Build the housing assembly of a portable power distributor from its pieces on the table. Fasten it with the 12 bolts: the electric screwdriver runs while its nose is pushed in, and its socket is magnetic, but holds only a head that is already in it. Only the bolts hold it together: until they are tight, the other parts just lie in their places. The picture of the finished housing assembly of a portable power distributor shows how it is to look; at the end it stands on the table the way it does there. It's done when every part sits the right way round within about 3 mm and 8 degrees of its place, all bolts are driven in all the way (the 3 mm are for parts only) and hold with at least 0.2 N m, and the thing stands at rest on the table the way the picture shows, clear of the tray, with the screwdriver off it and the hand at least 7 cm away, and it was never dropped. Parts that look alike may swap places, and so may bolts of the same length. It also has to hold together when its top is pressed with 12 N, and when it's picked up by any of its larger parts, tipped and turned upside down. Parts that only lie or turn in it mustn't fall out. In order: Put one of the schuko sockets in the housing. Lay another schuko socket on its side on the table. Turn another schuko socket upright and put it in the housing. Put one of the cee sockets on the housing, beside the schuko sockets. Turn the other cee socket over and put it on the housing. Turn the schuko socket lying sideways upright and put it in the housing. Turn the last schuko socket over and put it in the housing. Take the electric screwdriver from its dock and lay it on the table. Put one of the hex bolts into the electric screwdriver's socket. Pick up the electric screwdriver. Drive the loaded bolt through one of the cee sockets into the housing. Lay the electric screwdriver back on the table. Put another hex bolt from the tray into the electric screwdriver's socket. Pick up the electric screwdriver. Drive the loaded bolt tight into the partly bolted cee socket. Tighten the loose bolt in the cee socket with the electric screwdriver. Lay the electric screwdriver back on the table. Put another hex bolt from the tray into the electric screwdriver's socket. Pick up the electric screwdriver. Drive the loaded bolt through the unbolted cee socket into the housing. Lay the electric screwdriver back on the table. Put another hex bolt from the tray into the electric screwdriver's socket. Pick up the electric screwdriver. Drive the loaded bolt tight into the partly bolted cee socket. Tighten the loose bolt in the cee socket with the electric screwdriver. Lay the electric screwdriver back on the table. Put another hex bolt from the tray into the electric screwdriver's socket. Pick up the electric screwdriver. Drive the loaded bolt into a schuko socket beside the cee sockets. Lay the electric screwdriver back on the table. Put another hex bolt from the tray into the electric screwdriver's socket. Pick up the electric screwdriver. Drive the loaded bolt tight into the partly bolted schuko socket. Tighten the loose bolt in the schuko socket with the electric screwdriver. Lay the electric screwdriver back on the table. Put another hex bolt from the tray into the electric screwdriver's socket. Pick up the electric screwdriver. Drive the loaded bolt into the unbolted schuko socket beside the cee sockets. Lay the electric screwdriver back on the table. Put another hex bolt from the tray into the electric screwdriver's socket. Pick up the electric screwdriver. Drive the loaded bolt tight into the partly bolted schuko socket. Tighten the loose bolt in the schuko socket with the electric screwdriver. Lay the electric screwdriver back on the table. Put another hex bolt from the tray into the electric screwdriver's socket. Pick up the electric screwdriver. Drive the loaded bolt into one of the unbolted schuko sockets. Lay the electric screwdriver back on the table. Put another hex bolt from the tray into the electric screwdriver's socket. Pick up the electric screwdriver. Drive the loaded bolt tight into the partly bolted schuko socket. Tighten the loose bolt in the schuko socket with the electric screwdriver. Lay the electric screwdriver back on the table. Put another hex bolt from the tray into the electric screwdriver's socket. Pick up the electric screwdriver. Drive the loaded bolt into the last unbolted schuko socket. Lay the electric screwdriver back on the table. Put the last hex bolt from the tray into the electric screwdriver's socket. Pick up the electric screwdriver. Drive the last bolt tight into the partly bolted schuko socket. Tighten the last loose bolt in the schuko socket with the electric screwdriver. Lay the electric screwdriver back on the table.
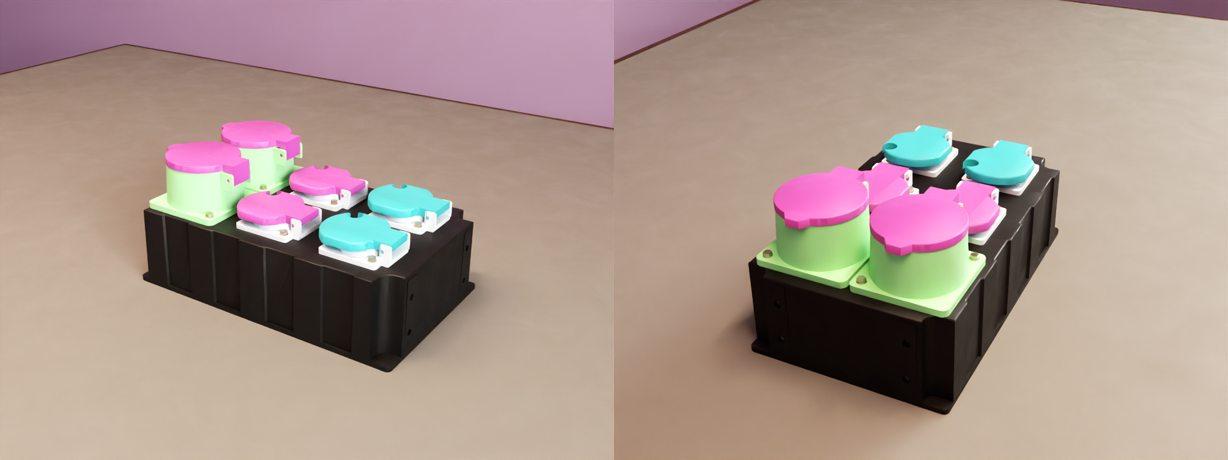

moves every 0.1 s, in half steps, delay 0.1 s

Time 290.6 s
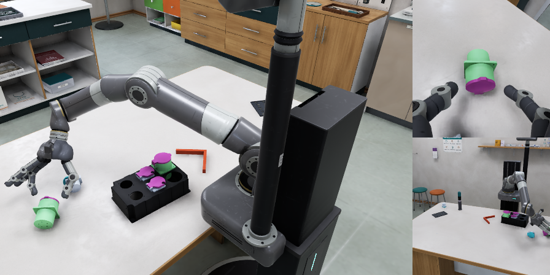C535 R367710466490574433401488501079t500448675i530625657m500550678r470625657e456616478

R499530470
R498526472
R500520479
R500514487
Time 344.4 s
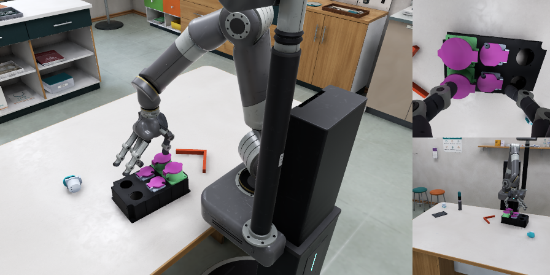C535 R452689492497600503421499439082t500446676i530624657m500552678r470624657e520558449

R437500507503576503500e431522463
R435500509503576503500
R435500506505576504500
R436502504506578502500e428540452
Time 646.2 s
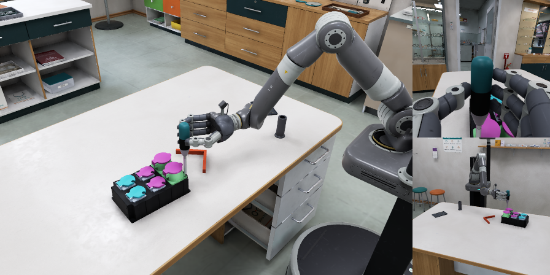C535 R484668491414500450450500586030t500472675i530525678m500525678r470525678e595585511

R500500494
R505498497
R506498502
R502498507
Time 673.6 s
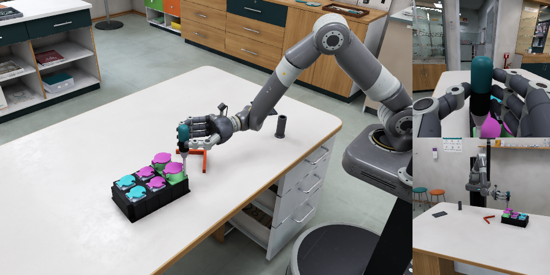C535 R483670490414500450450500586030t500472675i530525678m500525678r470525678e594586512

R496500502
R497500495
R501500493
R507500498
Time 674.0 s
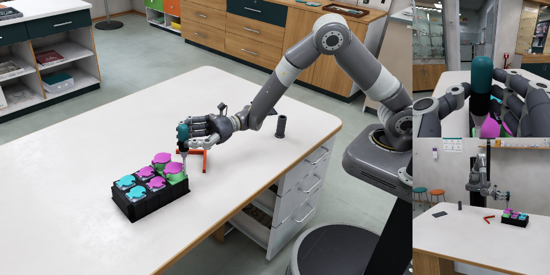C535 R483670490414500450450500586030t500472675i530525678m500525678r470525678e594587512

R505500504
R499502507
R497502503
R497502497
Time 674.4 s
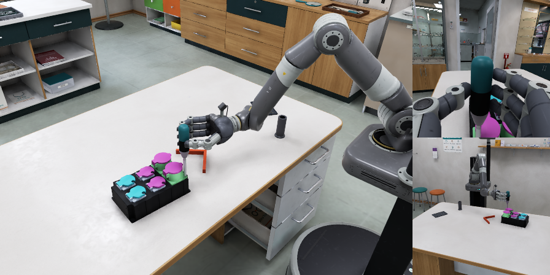C535 R483670491414500450450500586030t500472675i530525678m500525678r470525678e594587512

R500502494r500487496
R505502497
R504502501
R500502503
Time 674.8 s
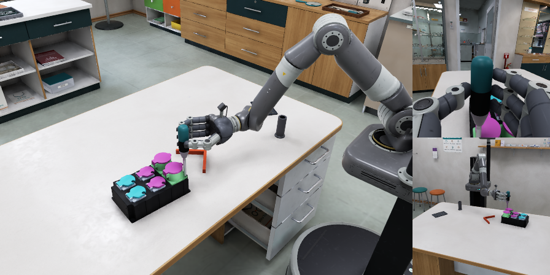C535 R483670490414500450450500586030t500472675i530525678m500525678r470525678e594587512

R497504503
R499502502
hold
hold
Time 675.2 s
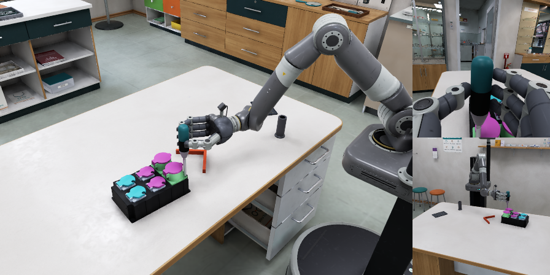C535 R483670491414500450450500586030t500472675i530525678m500525678r470525678e594587512

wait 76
R503498500
R503496500
R501494498
R500492500
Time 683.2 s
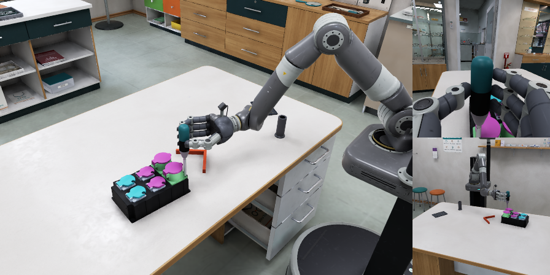C535 R483670491414500450450500586030t500472675i530525678m500525678r470525678e594586512

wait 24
Ri500486495
hold
hold
hold
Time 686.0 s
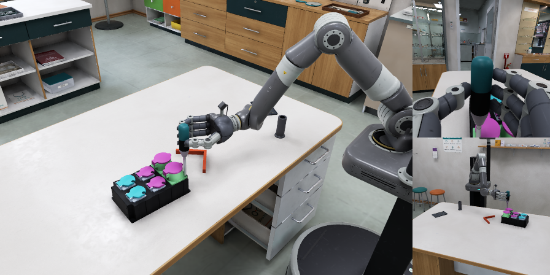C535 R483669491414500450450500586030t500472675i530525678m500525678r470525678e595586512

hold
hold
hold
hold
hold
hold
hold
hold
hold
hold
hold
hold
hold
Rt500524490
hold
Rm500487496
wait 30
R500500500
hold
R501502498
R504502501
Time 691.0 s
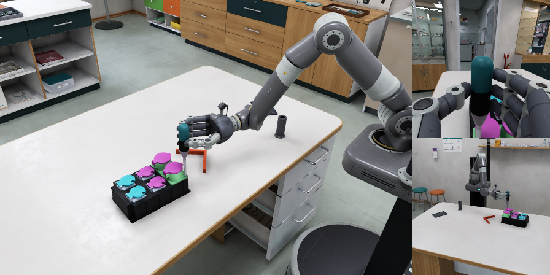C535 R483670490414500450450500586030t500473675i530525678m500525678r470525678e594586512

R500500503
R496498502
R497498497
R502498494t500524491
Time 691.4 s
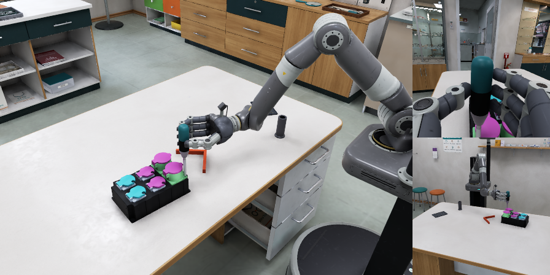C535 R483670491414500450450500586030t500473675i530525678m500525678r470525678e594587512

R505498497
R504498501m500486495
R500498506
R496498505
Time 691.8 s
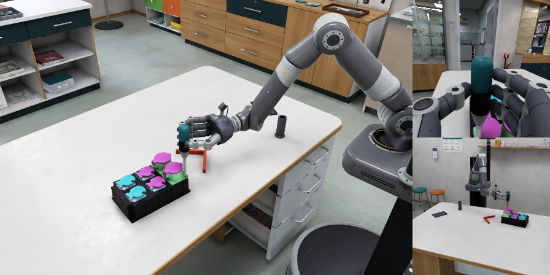C535 R484670490414500450450500586030t500473675i530525678m500525678r470525678e594586512

R496498499
R499498492
R505498494
R509500502
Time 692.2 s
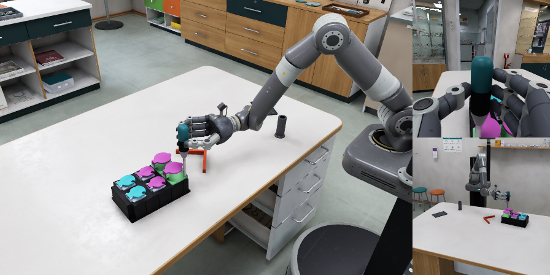C535 R483670490414500449449500586030t500473675i530525678m500525678r470526678e594586512

R502500507
R495502506
R494502500
R500502494i500486496
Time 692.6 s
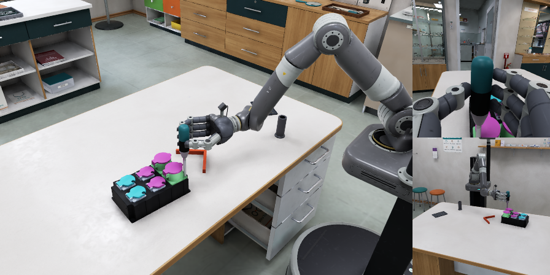C535 R483670491414500450450500586030t500473675i530525678m500525678r470525678e594587512

R504502495
R506502500
R503504503
R499504502
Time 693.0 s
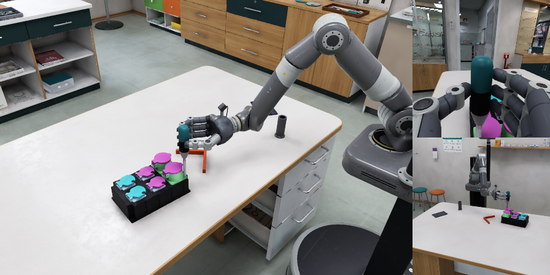C535 R484670490414500450450500586030t500473675i530525678m500525678r470526678e594587512

R496502499
R497502500
hold
hold
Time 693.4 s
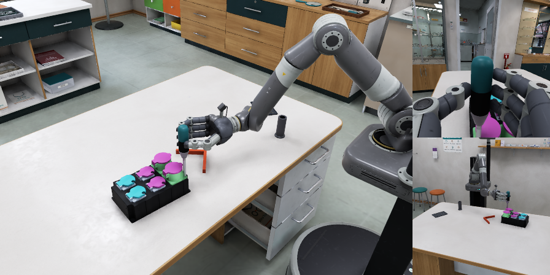C535 R483671490414500450450500586030t500473675i530525678m500525678r470525678e594587512

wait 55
Ri500486495
hold
hold
hold
hold
hold
hold
hold
hold
hold
hold
hold
hold
hold
hold
hold
hold
hold
hold
hold
hold
hold
hold
hold
hold
R502506501
R502510501
R502512501
R502512501
R502512501
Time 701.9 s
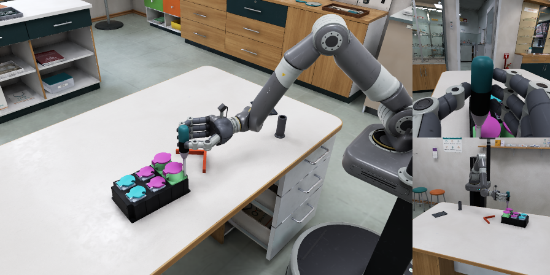C535 R483671490414500450450500586030t500473675i530525678m500525678r470525678e593588512

R500514500
R500514500
hold
R502516501
